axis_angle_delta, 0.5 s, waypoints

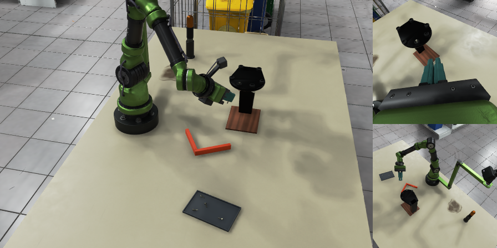R 359 -86 225, 49 64 -59, 80 -60 0, 6. Camera 465 -1109 898, -19 77 -61, 97 23 -1

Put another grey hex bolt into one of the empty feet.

position: -1.5 9.6 3.0; rotation: 0.80 -0.57 0.19 17.0; gripper: 0.4
